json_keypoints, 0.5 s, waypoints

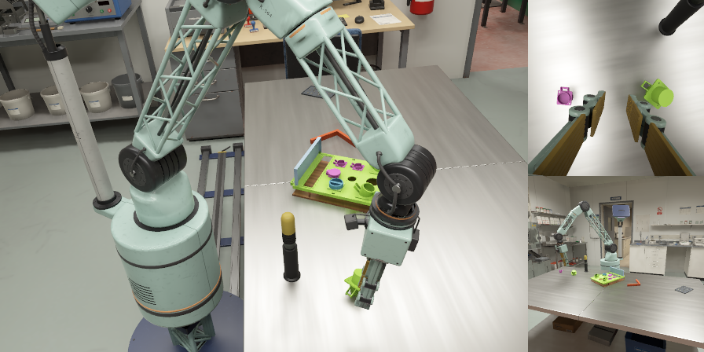R -2 -649 885, -2 18 -98, 96 27 3, 41. Base. Camera -683 -900 1708, 66 49 -57, 54 -84 -9
{"arm": {"points": [0.5, -670.3, 1003.0, -31.7, -656.9, 884.2, 26.9, -640.5, 885.8]}, "base": [0.0, 0.0, 0.000]}

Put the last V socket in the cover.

{"arm": {"points": [-103.2, -702.2, 991.2, -136.7, -696.1, 872.1, -78.6, -677.7, 872.3]}}
